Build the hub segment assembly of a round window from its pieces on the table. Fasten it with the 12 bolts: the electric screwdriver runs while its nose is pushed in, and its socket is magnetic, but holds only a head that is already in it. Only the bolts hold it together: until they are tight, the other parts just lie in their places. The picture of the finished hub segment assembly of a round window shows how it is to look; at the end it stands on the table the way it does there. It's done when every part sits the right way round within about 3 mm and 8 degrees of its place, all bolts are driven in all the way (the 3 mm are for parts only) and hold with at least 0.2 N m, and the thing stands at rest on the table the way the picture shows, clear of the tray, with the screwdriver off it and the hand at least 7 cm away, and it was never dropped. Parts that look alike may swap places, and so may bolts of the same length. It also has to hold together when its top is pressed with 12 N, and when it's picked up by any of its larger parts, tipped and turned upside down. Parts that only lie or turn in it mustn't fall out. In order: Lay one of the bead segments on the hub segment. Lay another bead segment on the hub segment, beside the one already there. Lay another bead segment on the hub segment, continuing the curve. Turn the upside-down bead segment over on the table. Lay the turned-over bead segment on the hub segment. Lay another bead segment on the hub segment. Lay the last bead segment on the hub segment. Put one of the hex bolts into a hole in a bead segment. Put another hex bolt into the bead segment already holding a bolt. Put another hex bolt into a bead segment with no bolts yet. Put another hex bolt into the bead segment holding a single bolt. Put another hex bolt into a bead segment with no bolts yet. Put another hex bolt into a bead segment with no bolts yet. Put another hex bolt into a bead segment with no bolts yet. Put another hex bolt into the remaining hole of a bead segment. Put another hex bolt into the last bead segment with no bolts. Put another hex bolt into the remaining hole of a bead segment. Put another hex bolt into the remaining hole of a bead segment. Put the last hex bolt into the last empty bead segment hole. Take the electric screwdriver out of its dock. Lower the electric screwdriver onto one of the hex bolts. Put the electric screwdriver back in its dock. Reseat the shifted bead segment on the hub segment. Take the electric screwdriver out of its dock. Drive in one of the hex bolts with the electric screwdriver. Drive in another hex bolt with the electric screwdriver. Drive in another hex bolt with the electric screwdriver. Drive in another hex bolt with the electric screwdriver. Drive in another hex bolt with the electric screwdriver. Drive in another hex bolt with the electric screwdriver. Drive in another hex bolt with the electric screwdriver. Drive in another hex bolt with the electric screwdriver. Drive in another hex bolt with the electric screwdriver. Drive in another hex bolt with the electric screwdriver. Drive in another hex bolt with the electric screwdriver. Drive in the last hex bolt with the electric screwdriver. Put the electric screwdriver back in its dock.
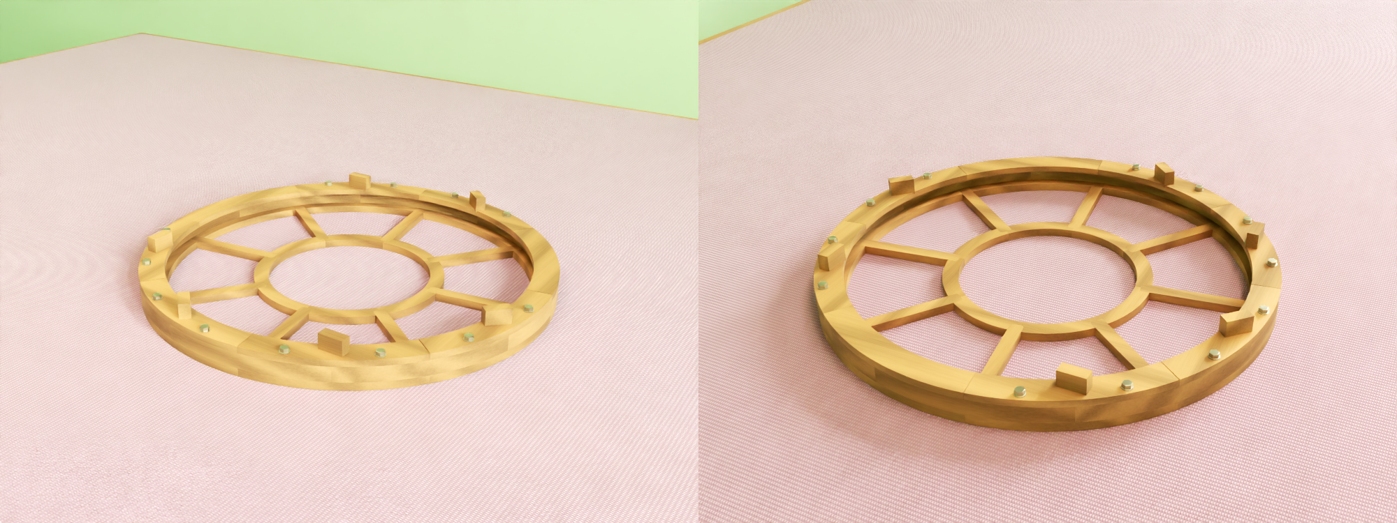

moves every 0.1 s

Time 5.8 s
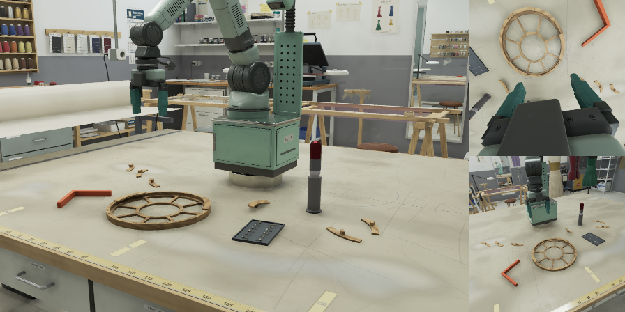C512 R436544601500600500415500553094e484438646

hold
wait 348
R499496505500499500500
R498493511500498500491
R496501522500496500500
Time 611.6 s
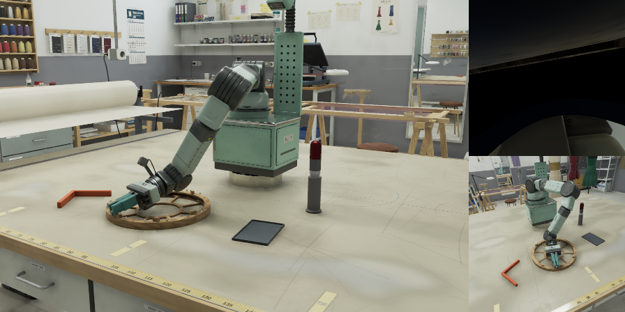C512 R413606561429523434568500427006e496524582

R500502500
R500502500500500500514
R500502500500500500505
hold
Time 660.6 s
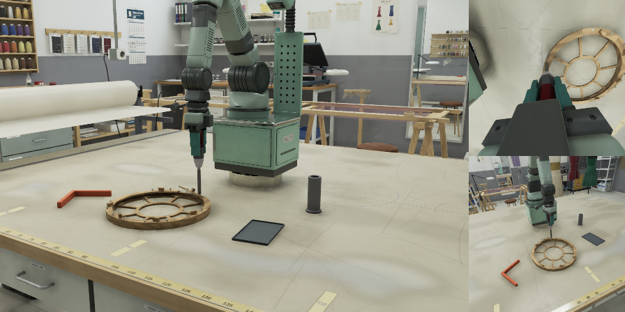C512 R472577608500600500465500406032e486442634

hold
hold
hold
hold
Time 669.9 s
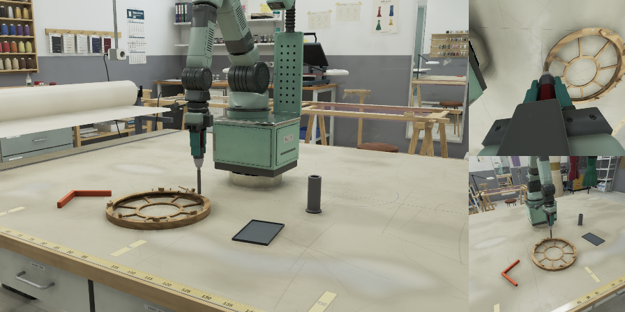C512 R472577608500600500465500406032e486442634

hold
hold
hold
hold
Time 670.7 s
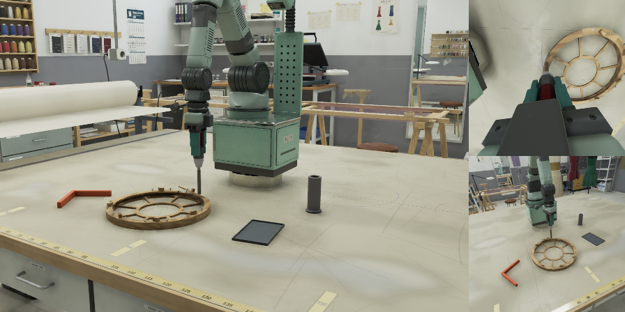C512 R472577608500600500465500406032e486442634

hold
hold
hold
hold
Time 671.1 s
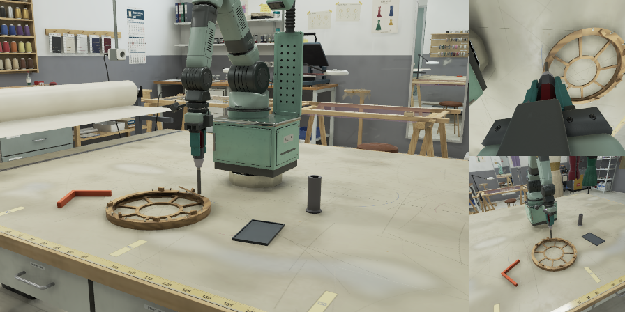C512 R472577608500600500465500406032e486442634

hold
hold
hold
hold
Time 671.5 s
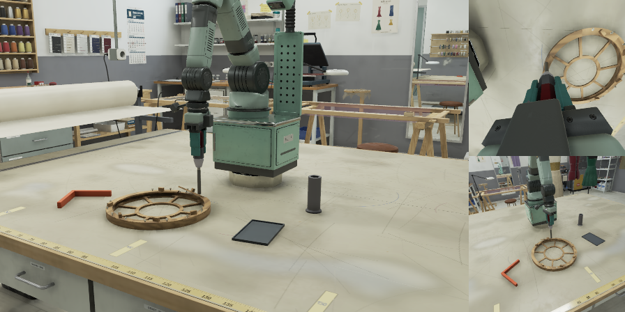C512 R472577608500600500465500406032e486442634

hold
hold
hold
hold
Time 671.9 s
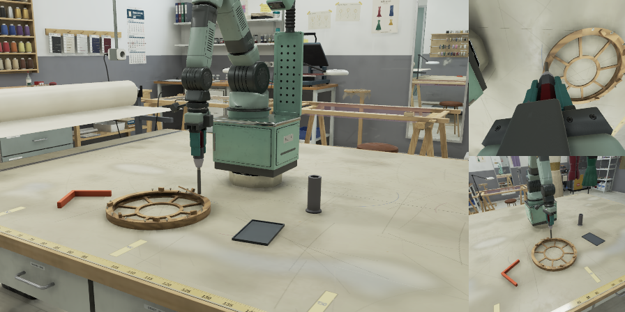C512 R472577608500600500465500406032e486442634

hold
hold
hold
hold
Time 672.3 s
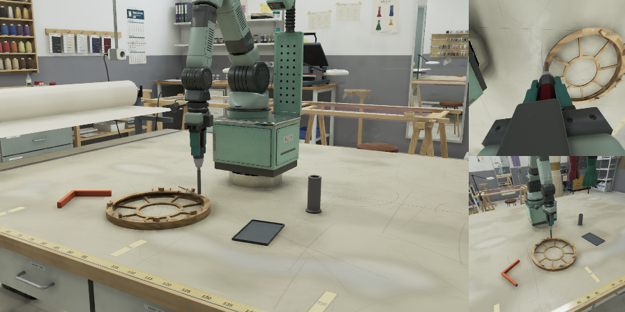C512 R472577608500600500465500406032e486442634

hold
hold
hold
hold
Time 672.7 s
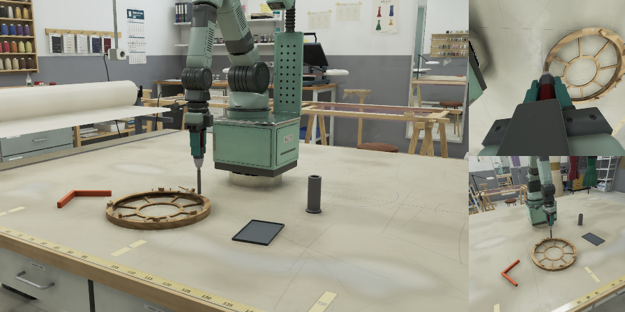C512 R472577608500600500465500406032e486442634

hold
hold
hold
hold
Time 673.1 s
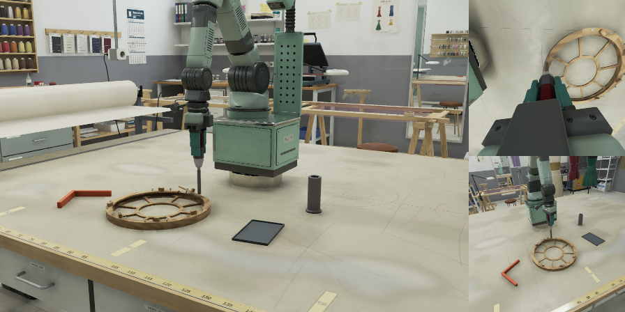C512 R472577608500600500465500406032e486442634

hold
hold
hold
hold
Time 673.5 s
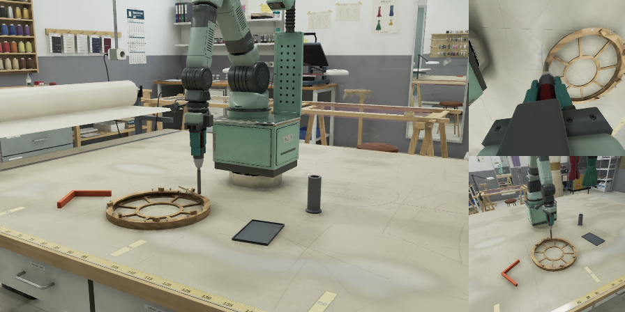C512 R472577608500600500466500406032e486442634

hold
hold
hold
hold
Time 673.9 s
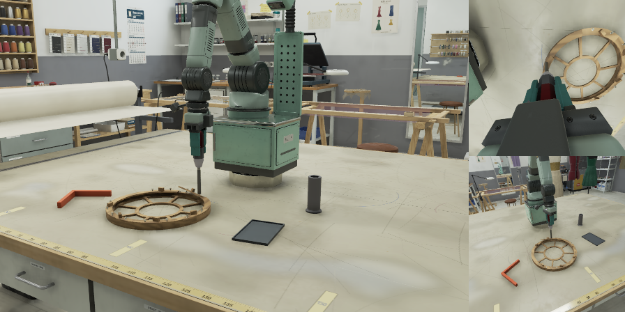C512 R472577608500600500466500406032e486442634

hold
hold
hold
hold
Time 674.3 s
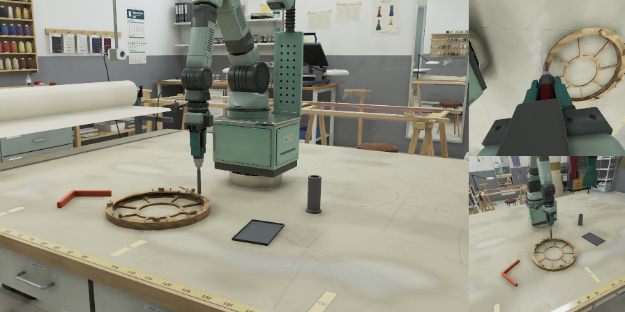C512 R472577608500600500466500406032e486442634

hold
hold
hold
hold
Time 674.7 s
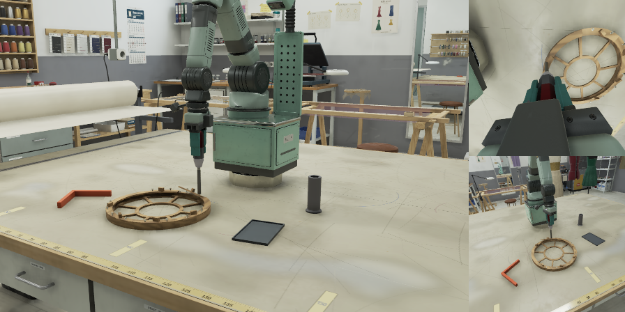C512 R472577608500600500466500406032e486442634

hold
hold
hold
hold
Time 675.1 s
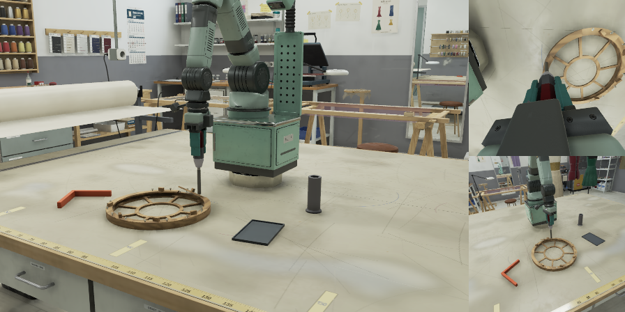C512 R472577608500600500466500406032e486442634

hold
hold
hold
hold
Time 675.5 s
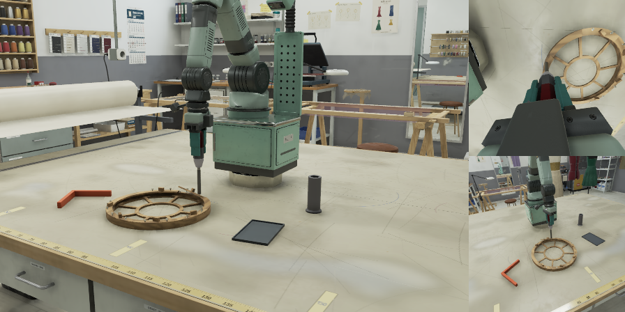C512 R472577608500600500466500406032e486442634

hold
hold
R501506501
R502505501
R502504500
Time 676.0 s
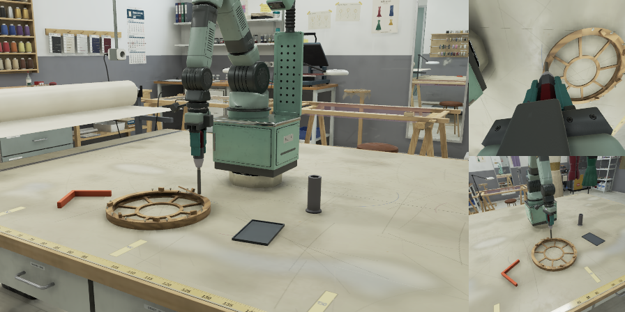C512 R472577609500600500465499406032e486442634

R501503500
R501501500
R500500500
R500500500
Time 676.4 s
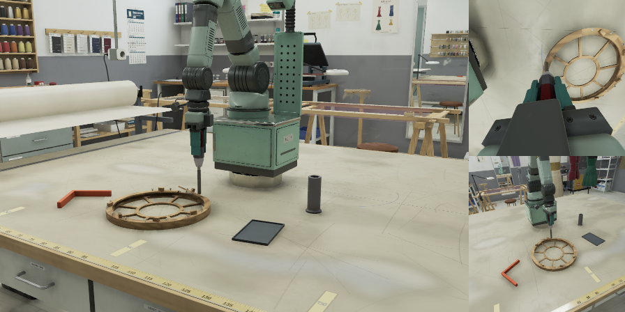C512 R472576608500600500466500406032e487441634

R500499500
hold
R501500500
R501500500
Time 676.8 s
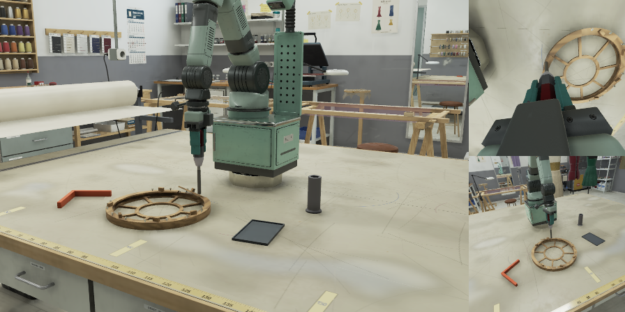C512 R472576608500600500465500406032e487441635

R500499500
hold
R500499500
R500498500
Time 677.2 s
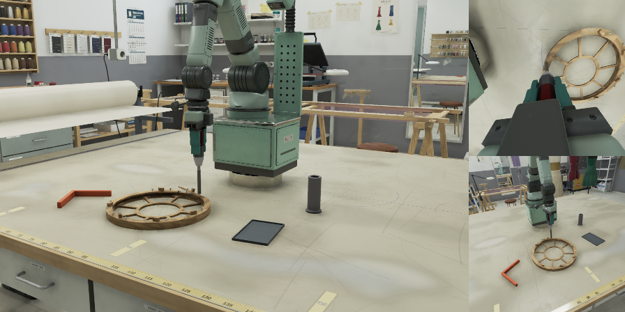C512 R472576609500600500465500406032e487441635

hold
R500498500
R500498500
hold
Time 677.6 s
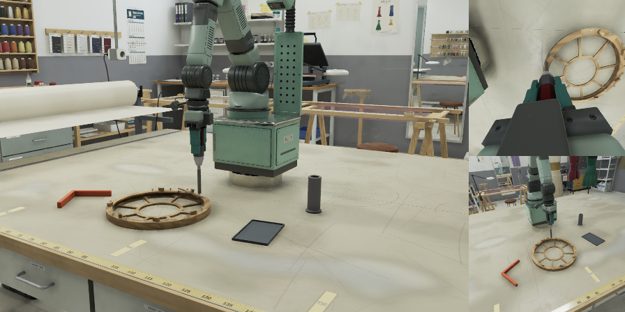C512 R472575609500600500465500406032e487441635

R500498500
hold
hold
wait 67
R501497500
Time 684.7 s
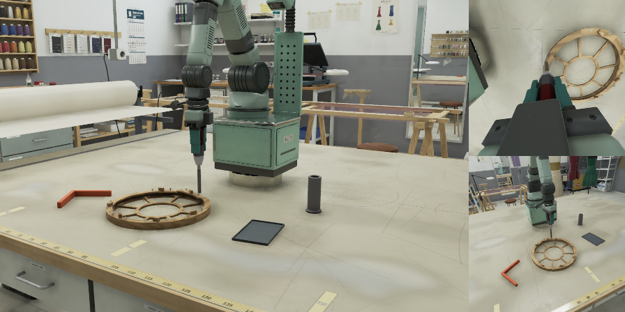C512 R472575609500600500465500406032e487441635

R502490499
R506484498
R517481494
R531481490
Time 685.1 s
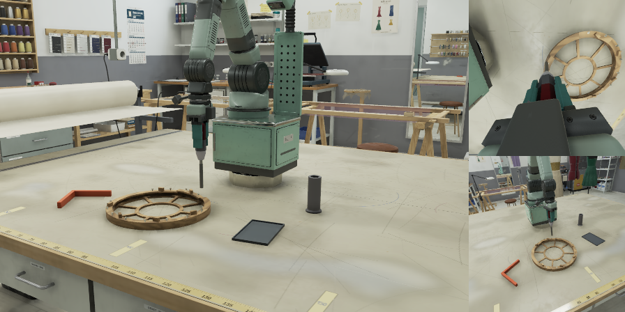C512 R475570607500600500465500406032e492438639

R543481487
R548483486
R552484485
R554485485
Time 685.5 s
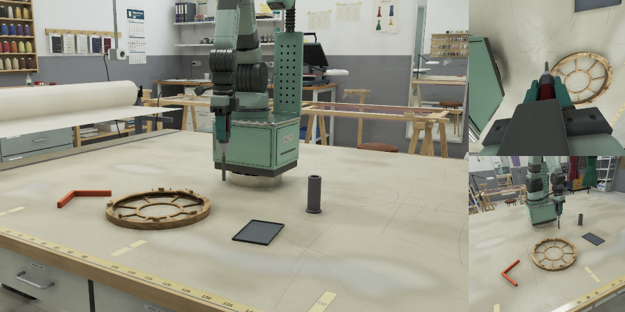C512 R494563602500600500465500406032e504434643

R552487486
R553488486
R552488486
R553487486
